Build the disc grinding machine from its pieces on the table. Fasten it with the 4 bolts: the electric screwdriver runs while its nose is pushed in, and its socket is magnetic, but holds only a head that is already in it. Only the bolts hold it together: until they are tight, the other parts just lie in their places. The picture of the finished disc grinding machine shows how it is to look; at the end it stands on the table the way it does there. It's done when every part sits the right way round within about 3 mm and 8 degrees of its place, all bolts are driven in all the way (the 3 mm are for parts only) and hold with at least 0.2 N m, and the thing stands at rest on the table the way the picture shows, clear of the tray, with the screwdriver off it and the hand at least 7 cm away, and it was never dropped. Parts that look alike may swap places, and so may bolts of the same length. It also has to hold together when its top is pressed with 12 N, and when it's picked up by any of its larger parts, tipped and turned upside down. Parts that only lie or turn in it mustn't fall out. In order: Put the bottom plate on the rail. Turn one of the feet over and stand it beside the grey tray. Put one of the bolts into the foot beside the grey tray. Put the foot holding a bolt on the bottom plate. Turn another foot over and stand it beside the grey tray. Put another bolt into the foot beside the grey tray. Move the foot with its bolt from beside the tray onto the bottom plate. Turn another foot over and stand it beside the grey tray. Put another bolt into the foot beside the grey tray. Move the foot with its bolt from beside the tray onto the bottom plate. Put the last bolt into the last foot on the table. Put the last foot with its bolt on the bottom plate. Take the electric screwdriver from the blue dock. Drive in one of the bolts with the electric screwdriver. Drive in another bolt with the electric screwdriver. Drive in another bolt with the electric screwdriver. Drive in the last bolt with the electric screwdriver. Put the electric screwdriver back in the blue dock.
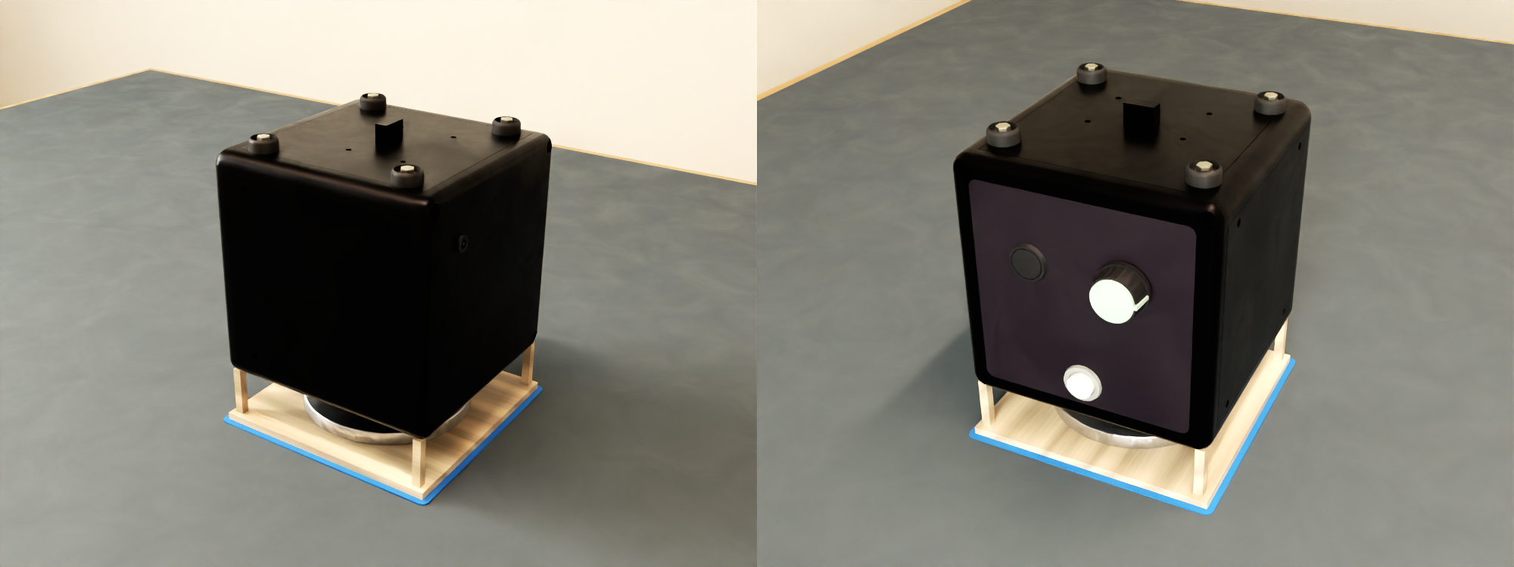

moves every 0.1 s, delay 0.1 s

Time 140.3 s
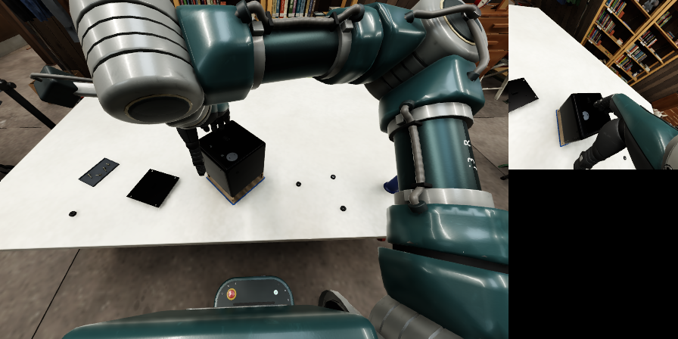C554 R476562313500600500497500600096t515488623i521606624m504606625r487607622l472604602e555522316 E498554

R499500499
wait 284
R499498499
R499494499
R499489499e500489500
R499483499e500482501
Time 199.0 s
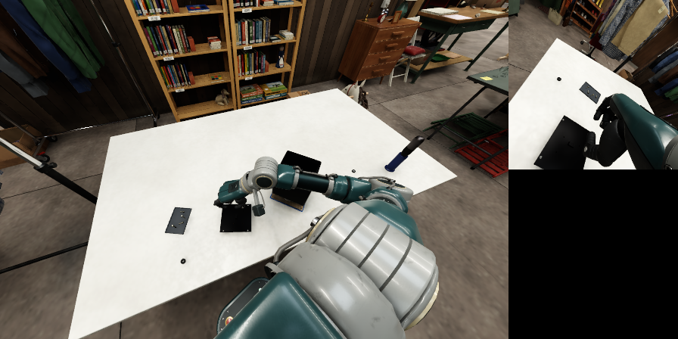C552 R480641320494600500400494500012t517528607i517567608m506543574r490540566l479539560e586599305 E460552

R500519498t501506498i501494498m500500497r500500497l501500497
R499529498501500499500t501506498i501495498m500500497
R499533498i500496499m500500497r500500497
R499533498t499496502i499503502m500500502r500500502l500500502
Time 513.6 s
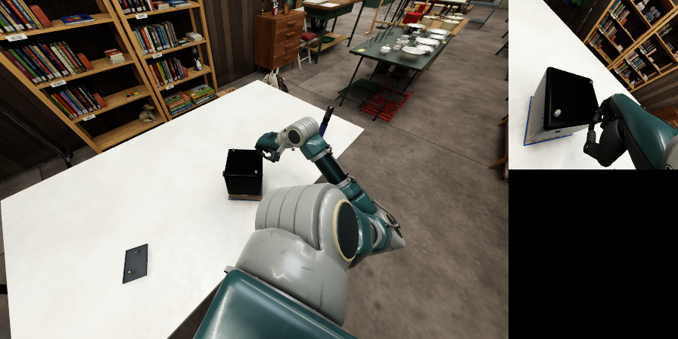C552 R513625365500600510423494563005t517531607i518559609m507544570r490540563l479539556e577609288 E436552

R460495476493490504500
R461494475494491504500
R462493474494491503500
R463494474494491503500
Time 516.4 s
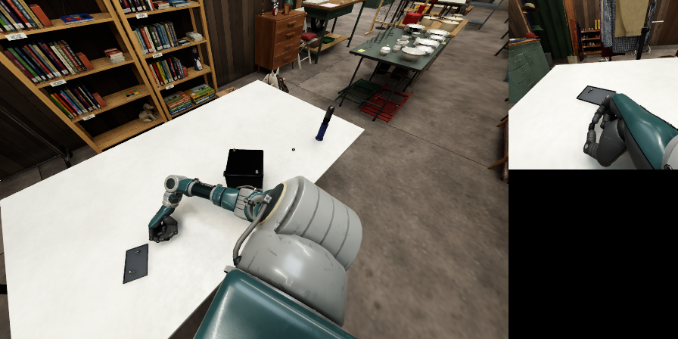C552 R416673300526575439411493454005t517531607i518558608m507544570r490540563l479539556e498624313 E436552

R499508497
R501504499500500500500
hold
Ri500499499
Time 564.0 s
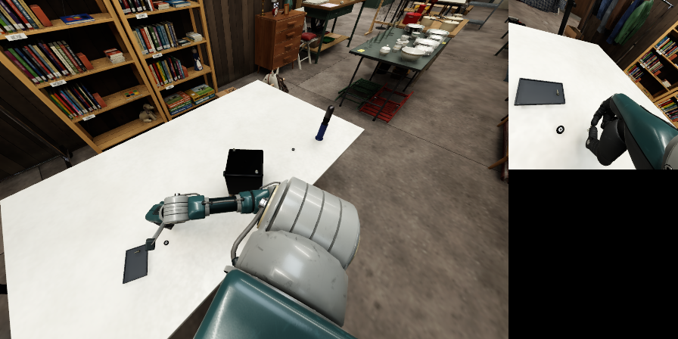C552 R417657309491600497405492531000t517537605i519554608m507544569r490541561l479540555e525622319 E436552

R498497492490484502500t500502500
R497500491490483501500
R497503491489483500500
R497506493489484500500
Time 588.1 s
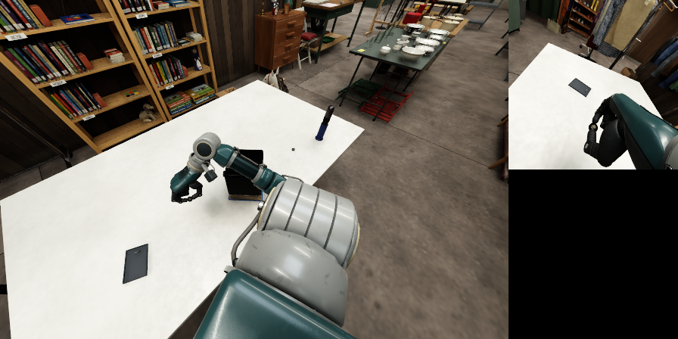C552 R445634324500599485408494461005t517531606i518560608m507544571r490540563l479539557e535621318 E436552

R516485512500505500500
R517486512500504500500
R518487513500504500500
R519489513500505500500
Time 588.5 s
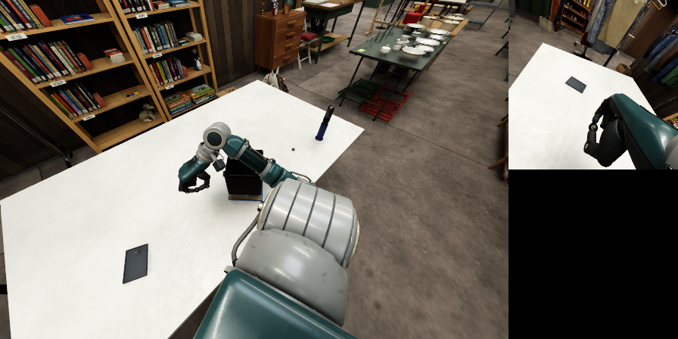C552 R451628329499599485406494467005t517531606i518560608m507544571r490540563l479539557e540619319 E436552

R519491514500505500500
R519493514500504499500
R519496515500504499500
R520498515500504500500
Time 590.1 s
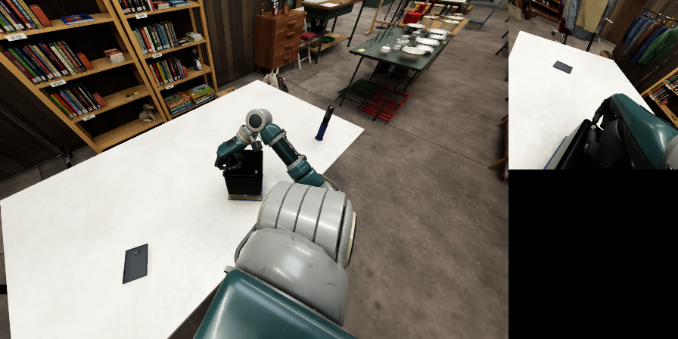C552 R478627351496599485401494490005t517531606i518560608m507544571r490540563l479539557e554617312 E436552

hold
hold
R500499499
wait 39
R500500498
R500501497
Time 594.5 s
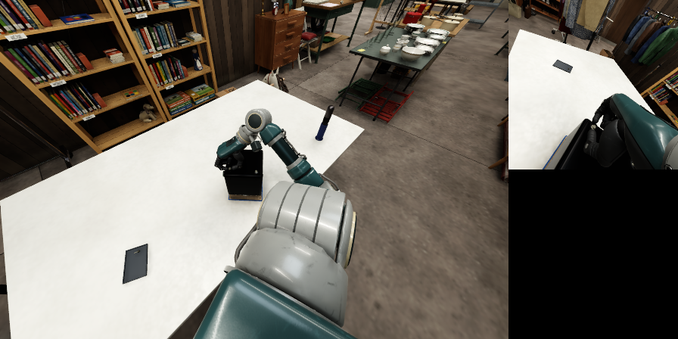C552 R478627351497599486401495490005t517531606i518560608m507544571r490540563l479539557e554616312 E436552

R501502497
R501502498
R500503499
R500505499
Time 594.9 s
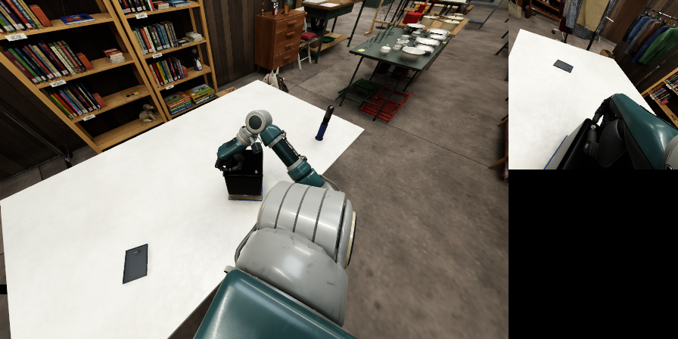C552 R478628351497599486401495490005t517531606i518560608m507544571r490540563l479539557e555617312 E436552

R500506499
R500506500
R500504500
R500502500
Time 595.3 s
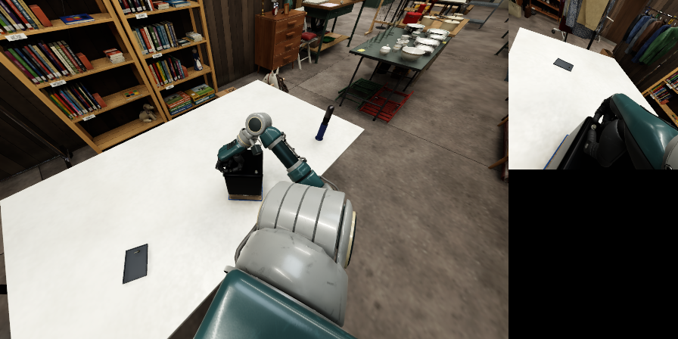C552 R478630351497599486401495490005t517531606i518560608m507544571r490540563l479539557e555617311 E436552

hold
R499500499
hold
hold
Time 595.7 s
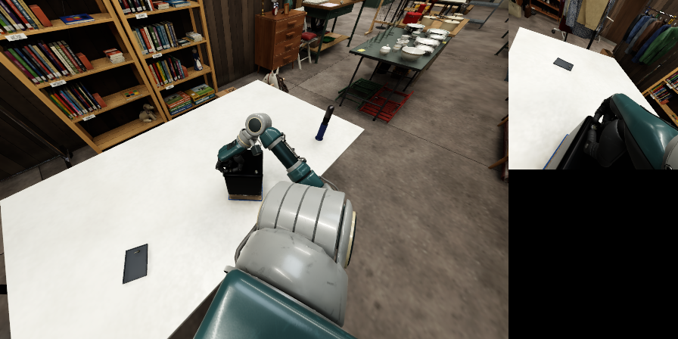C552 R478631351497599486401495490005t517531606i518560608m507544571r490540563l479539557e555617311 E436552

R500499498
hold
hold
hold
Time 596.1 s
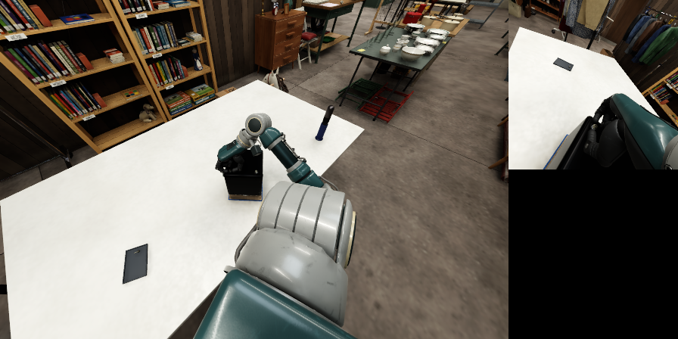C552 R478631351497599486401495490005t517531606i518560608m507544571r490540563l479539557e555617311 E436552

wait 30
Ri500499499
Rt500499500i500501500
hold
Rt500498500i500502500
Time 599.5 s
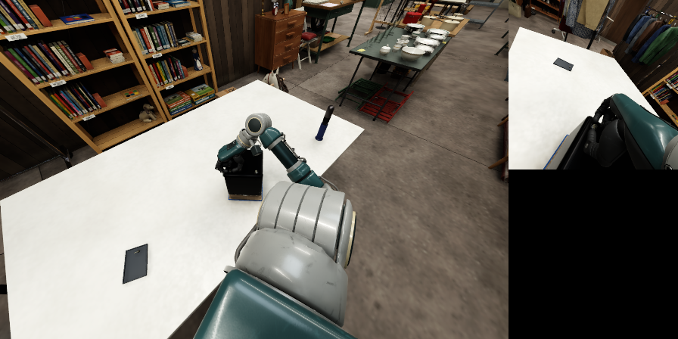C552 R478631351497599486401495490006t517531606i518560608m507544571r490540563l479539557e555617311 E436552

Rt500497500i500504500
Rt500495501i499507500m500500502r500500502l500500501
Rt500497500m500500503l500500502
hold
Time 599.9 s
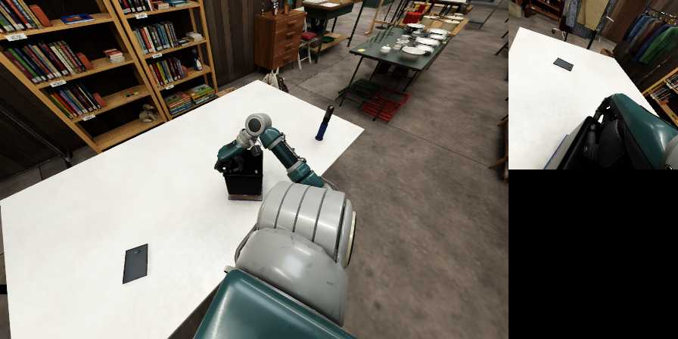C552 R478631351497599486401495490011t517528607i518564608m507544571r490540563l479539557e555617311 E436552

Rr500500501
Rm499500501l500500501
Ri500500499
hold
R500497498
R500492498
R500488499
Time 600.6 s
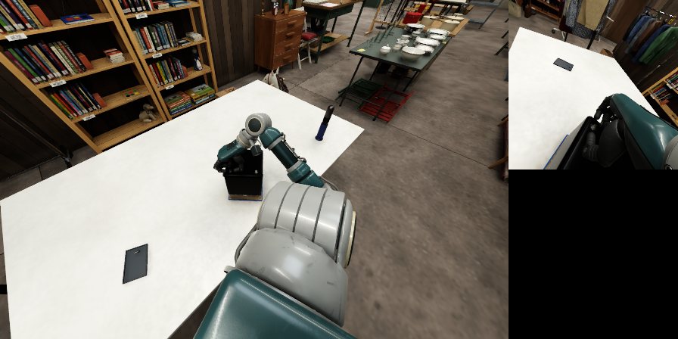C552 R478631351497599486401495490014t517526606i517568607m506544574r490540565l479539560e555617311 E436552

R500487499
R500489499
R500492499
R500496499
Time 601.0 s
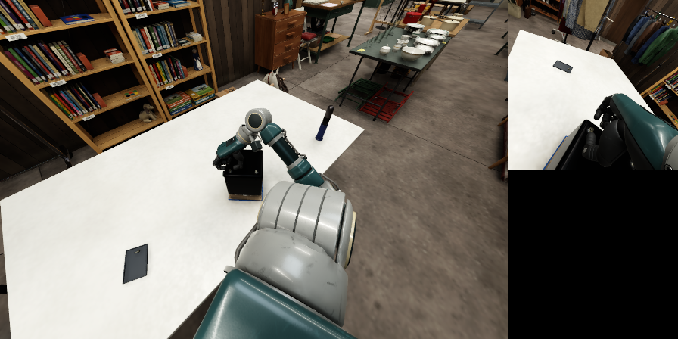C552 R478626351497599486401495490014t517526606i517568607m506544574r490540565l479539560e555616313 E436552

hold
hold
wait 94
R499497498500501501500t500504500i500496500
R496489496500503501500t500505500
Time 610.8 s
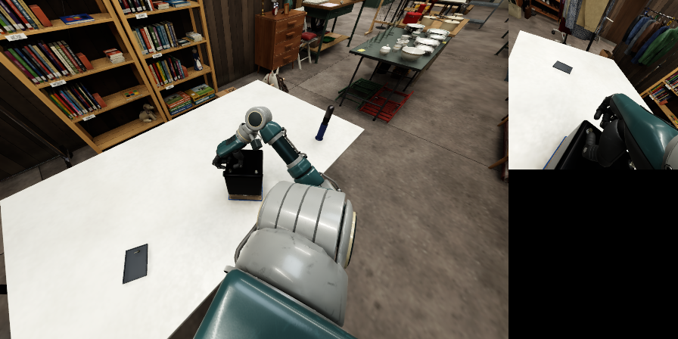C552 R478625351497599486401495490014t517526606i517568607m506544574r490540565l479539560e554616313 E436552

R491480492500505500500i500495500
R484472486501509500500i500495500e491499509
R476468481501512500500i500495500
R470469477501514500500t500501500
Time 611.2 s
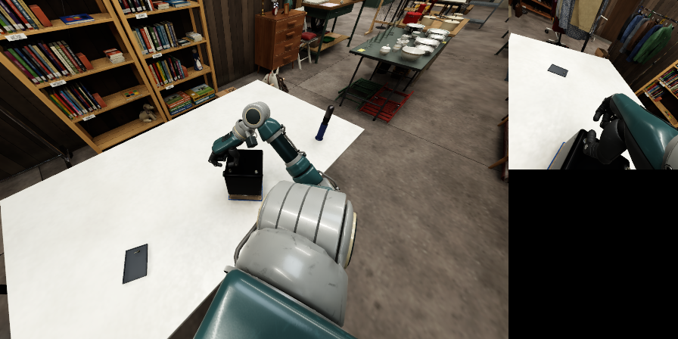C552 R474617348495599486400495498007t517531606i518563608m506544574r490540565l479539560e553615315 E436552

R466473474501514500500t500502500i500498500
R462480471501514500500t500499499i500499499e478497516
R460485470501514501500t500500499i500498499m500500499r500500499l500500499
R459490470501514501500m500500498r500500498l500500498
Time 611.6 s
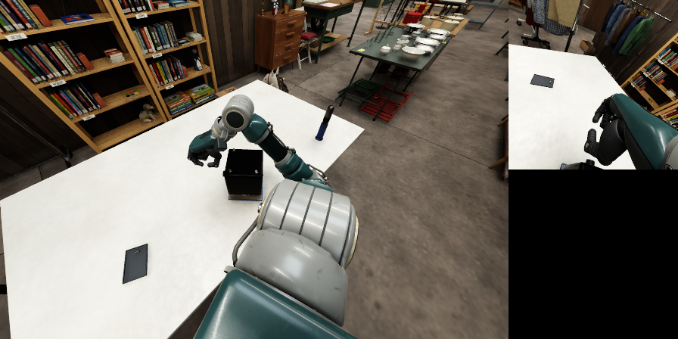C552 R462607340493599489401495515004t517533606i518560608m506544574r490540565l479539560e545614323 E436552

R459494470501513500500m500500498
R459498469500513500500i500499500m500500498l500500498e457501511
R459502468500513501500r500501499
R459506467501513501500
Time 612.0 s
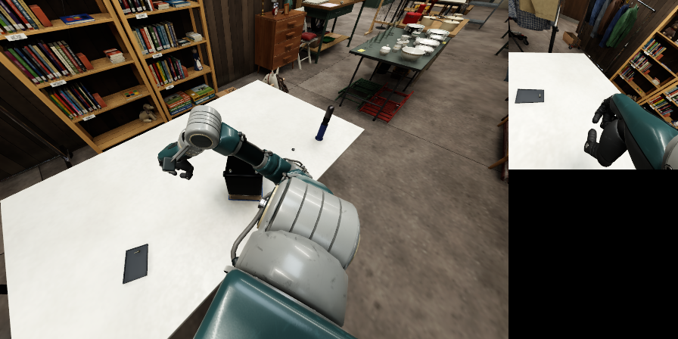C552 R443604326491599492407495537004t517532605i518559607m506544572r490540564l479539558e529612330 E436552

R461511468501513500500
R462517470501514500500
R464522471501514500500
R467526473501514500500
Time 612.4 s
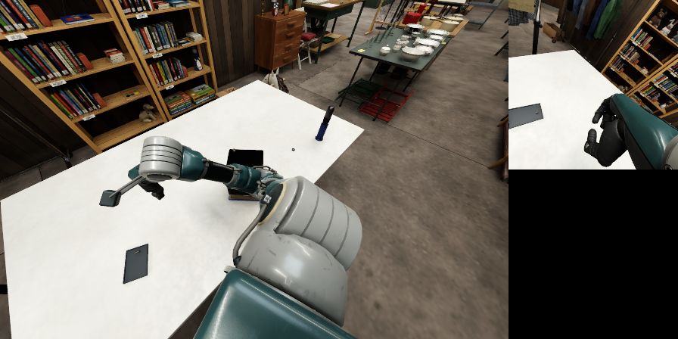C552 R426609314490599495416494555003t517532605i518559607m506544571r490541563l478539557e509617326 E436552

R469531476501514500500
R472536478501514500500
R475539480501514500500
R478541482501513500500
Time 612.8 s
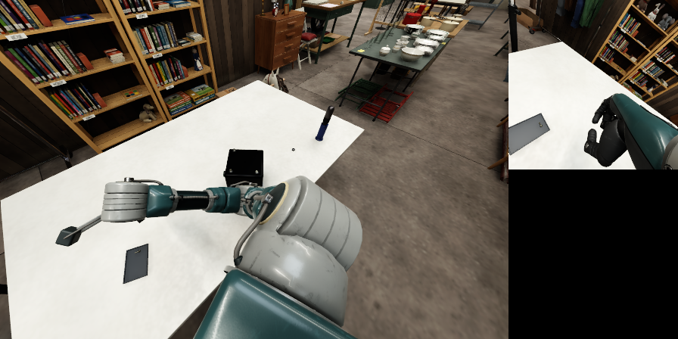C552 R412622304490599498429494571003t517532605i518559607m506544571r490541563l478539557e497622315 E436552

R479543483501513500500
R481545484501512500500
R482545485501512500500e491508477
R483545486501512500500
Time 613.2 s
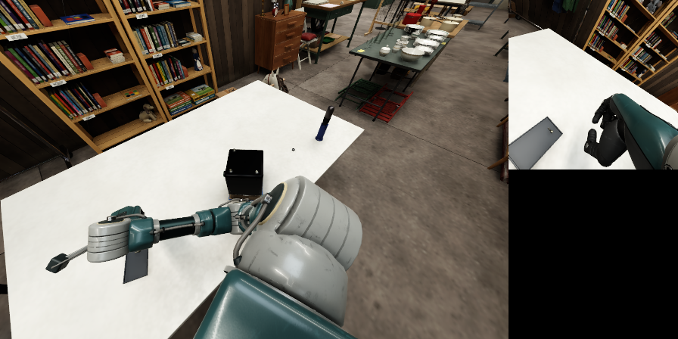C552 R403640297491600501444494583003t517532605i518559607m506544571r490541563l478539557e493627303 E436552

R483543486501512500500
R485542486501511500500
R487538488501510500500
R489531491501509500500
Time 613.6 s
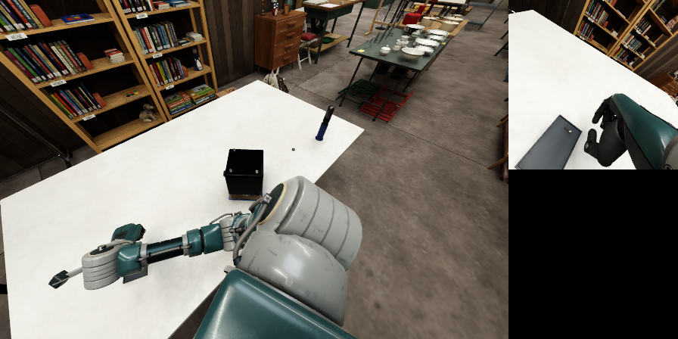C552 R396659292492600504459493591003t517532605i518559607m506544571r490541563l478539557e488629292 E436552

R492523493500507500500
R495516495500504500500e492498494
R498510497500502500500
R500505499
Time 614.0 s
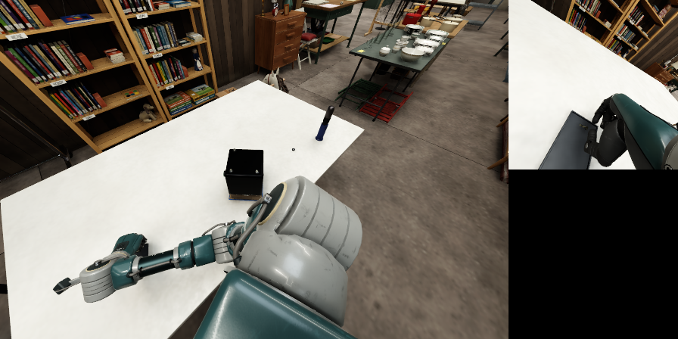C552 R392670289493600505469493595003t517532605i518559607m506544571r490541563l478539557e484629286 E436552

hold
hold
hold
hold
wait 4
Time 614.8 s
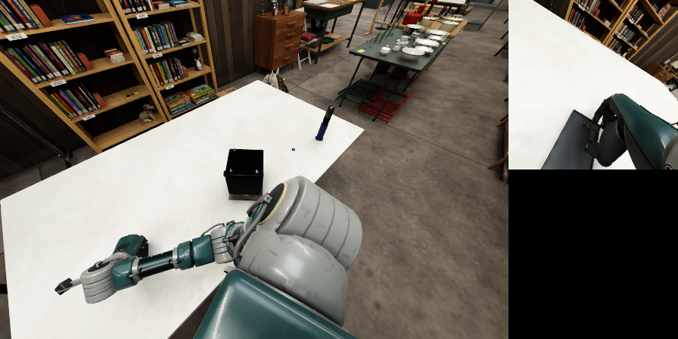C552 R392671289493600505469493595003t517532605i518559607m506544571r490541563l478539557e484629286 E436552

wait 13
R499501499501500500500t500501500i500499500
R497505501503500499500m500500499r500500499l500501499
R495509502505499498500m500500498r499500498
R495510502505499498500t501501501i500502501m500500502r500499503l501499502
R496509501503499498500m500500502
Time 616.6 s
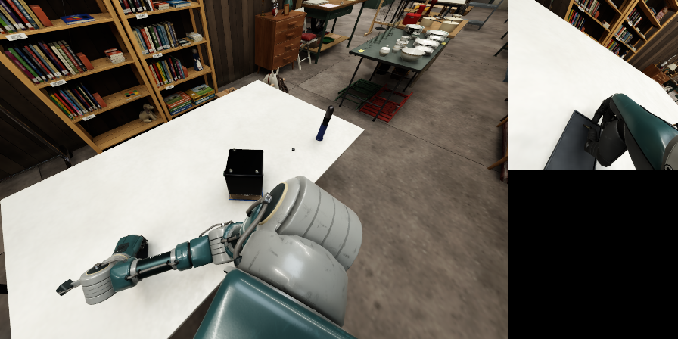C552 R390673290494599509469490594002t517533605i518558607m506544570r490541562l478540556e482628286 E436552

R498507501t500501501r500499503
R500505500m500500502r500500502l500500501
R501504499m500500502l500501501
R501503499m500500502
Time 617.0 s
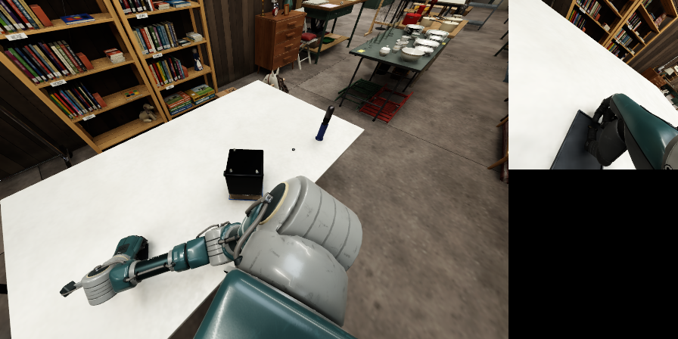C552 R389676291496599511468488594002t518534607i518560608m506543572r490540565l479538559e480628285 E436552

hold
R501502499
Rt500503500i500496500
Rt500504500i500495500
hold
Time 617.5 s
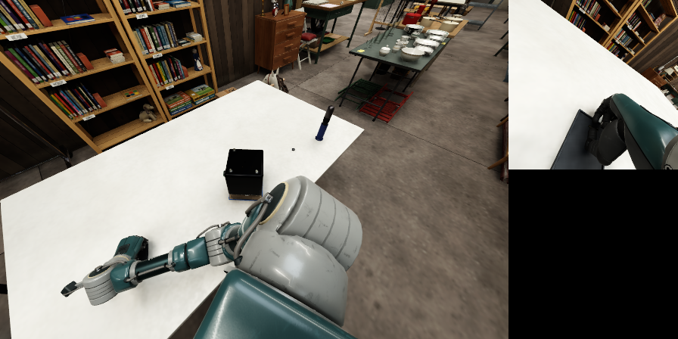C552 R389677291496599511468488594000t517536607i518559608m506543574r490540566l479539559e480628285 E436552

Rt500503500i500495500
Ri500495500
hold
Rt500499500i500499500
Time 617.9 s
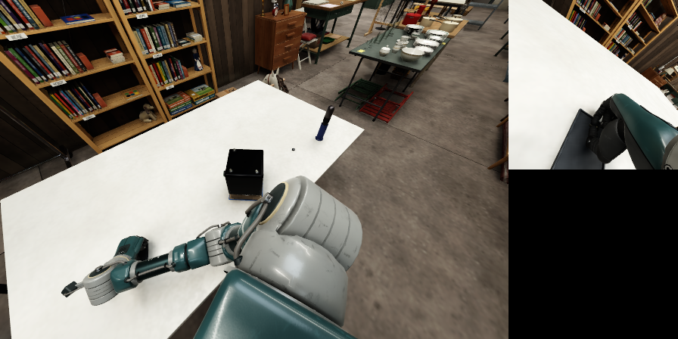C552 R389677291496599511468488594000t517539607i519553608m506543574r490540566l479539559e480628285 E436552

Rt500501498i500498498m500500499r500500498l500500499
R500499499m500500497r500500497l500500497
R501495499t500502499
R501490499m500500497r500500497
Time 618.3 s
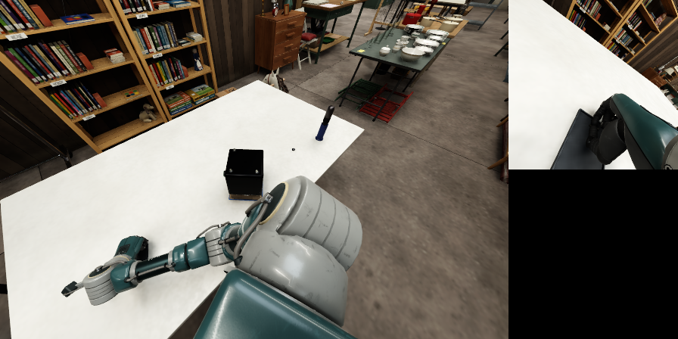C552 R389677291496599511468488594000t517539605i519553607m506543572r490540564l479539558e480628285 E436552

R501488499m500500497l500501498
R500489499r500501498
R500492499
R500496499501500500500r500501499
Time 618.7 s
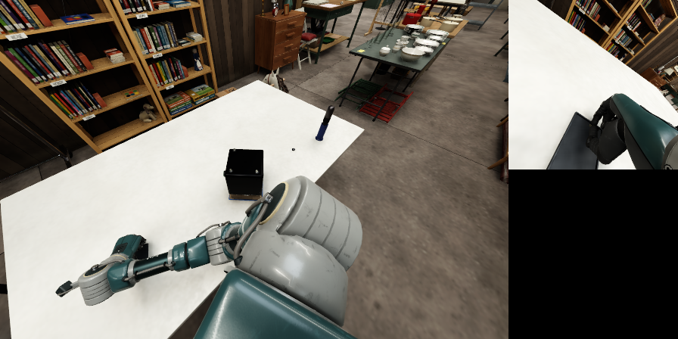C552 R390673291496599511468488594000t517539606i519553608m506543569r490541562l479540555e480628285 E436552

hold
hold
Ri500498499
hold
hold
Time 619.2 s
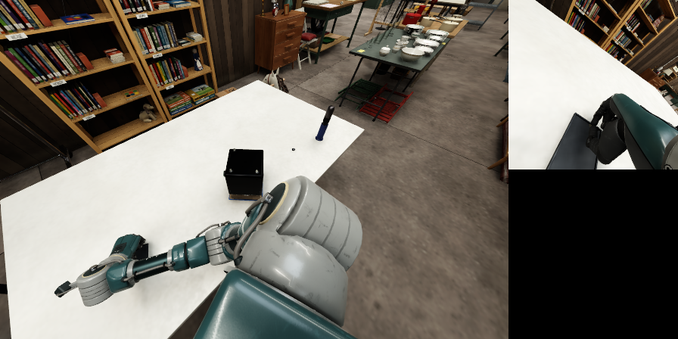C552 R390672291496599512468488594000t517539606i519553608m506543569r490541561l479540555e480628285 E436552

hold
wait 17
Rt501501500
hold
hold
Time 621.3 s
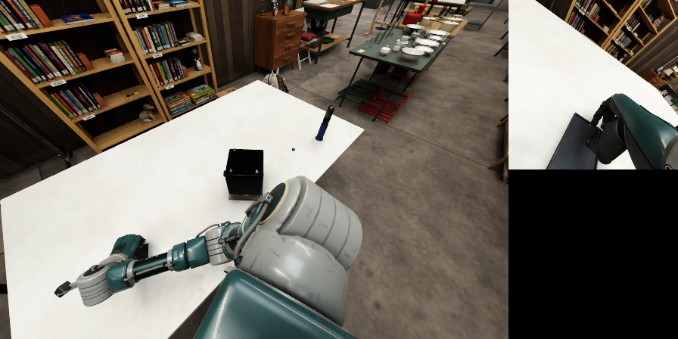C552 R390672291496599512468488594000t518539606i519553608m506543569r490541561l479540555e480628285 E436552

hold
Rt500502499
hold
hold
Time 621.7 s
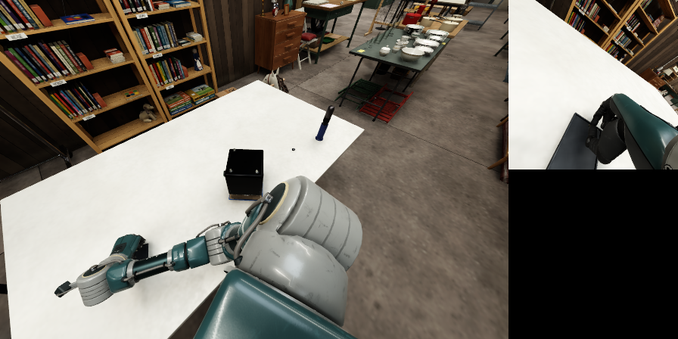C552 R390672291496599512468488594000t518539606i519553608m506543569r490541561l479540555e480628285 E436552

R505499501500499500500
R512498504499497500500
R518499508499496500500
R521500510499495500500
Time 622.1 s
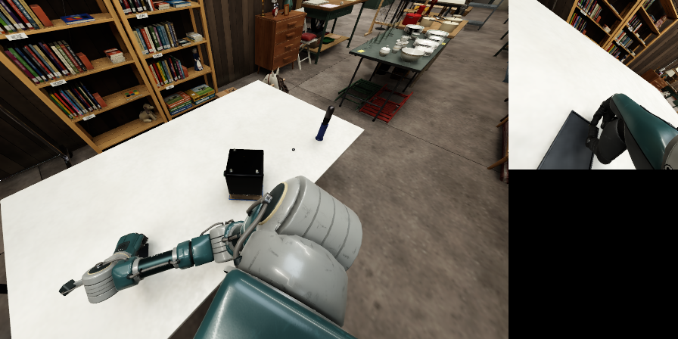C552 R393672292496599511465488593000t518539606i519553608m506543569r490541561l479540555e483629287 E436552

R522501509499494499500e524504519
R522501509499494499500
R522502510499495499500
R522503510499495499500
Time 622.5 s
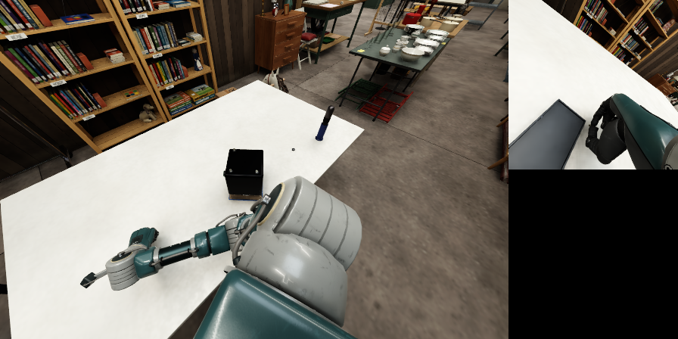C552 R402673297496600509458490590000t518539606i519553608m506543569r490541561l479540555e493631294 E436552

R521504509499495500500
R521504509499495500500
R516506507499495499500
R509508503499497499500
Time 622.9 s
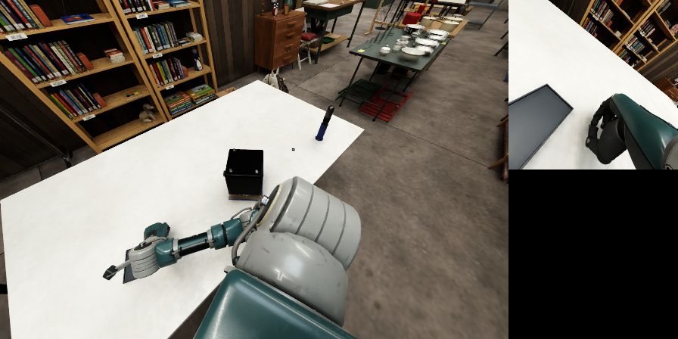C552 R410674301496600507451492587000t518539606i519553608m506543569r490541561l479540555e504631300 E436552

R503508500
R501506499500499500500
R500504499
hold
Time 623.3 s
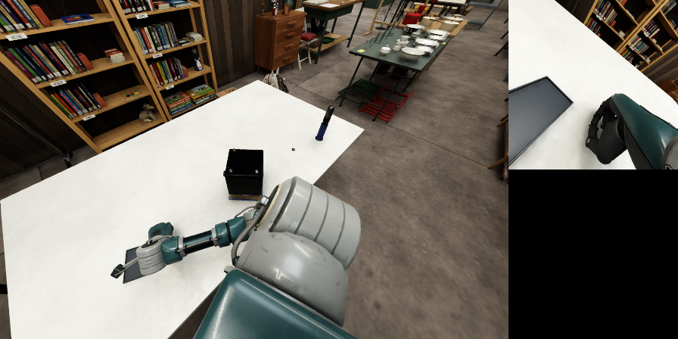C552 R412678301496600506449493585000t518539606i519553608m506543569r490541561l479540555e507631301 E436552

Rt500501500i500499500
Rt500499500i500501500
hold
Rt500498500i500502500
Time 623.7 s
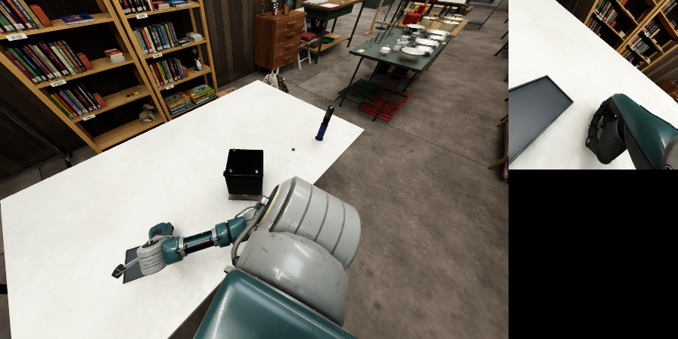C552 R412678301496600506449493585000t518538606i519553608m506543569r490541561l479540555e507631301 E436552

Rt500495500i499507500m500500502r500500501l500500501
Ri499507500r500500502l500499502
Ri499506500m500500502l500498503
Rm500500502r500500502
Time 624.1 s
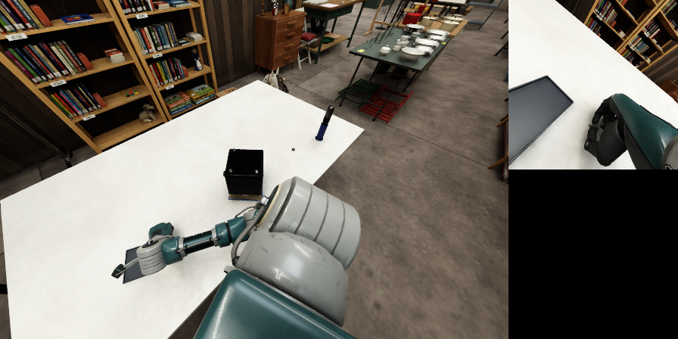C552 R412678301496600506449493585002t518534606i518560608m506543570r491541563l478540557e507631301 E436552

R500496499500498500500m500500502r499500502l500500502
R500490499500493500500m500500502
R500489500500488500500m500500502r500500502e506493518
R500493500500484500500m500500502
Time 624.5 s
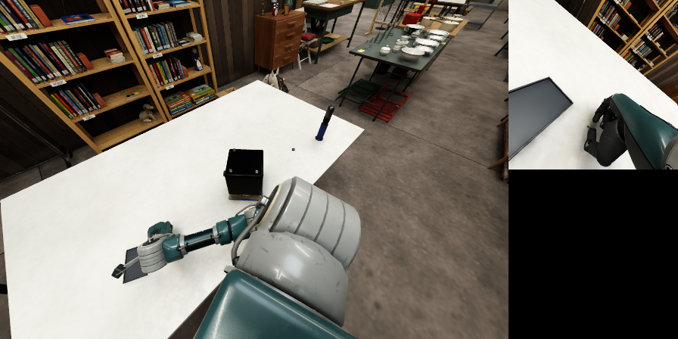C552 R411675301496600506443493582004t518533606i518561608m506543572r490541565l478539559e507631303 E436552

R500498500500482501500r500499501
R500499499500481501500
R500499499499480500500
R499499499499480500500
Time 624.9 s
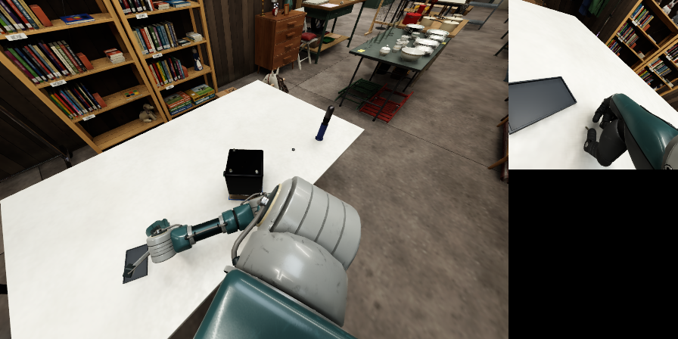C552 R411674302494600505423492564004t518533606i518561608m506543574r490540566l478539559e511627311 E436552

R500499500500481500500
R500499500500481501500
R499499500499481501500
R499499500499481500500e502482524
